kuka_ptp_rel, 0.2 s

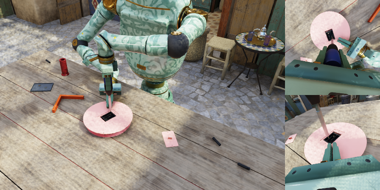R joints 42 34 -90 113 -21 -56 -82, 427 -3 51, 76 54 -37, 58 -81 0, 5. L joints 103 17 -98 98 124 -100 65, 457 29 205, 1 0 -100, -71 -70 -1, 37. Torso joints 308. Base. Camera 1134 675 836, -67 -45 -60, -57 82 1

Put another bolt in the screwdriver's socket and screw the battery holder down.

R: GRIP(7.4)
L: GRIP(27.1)
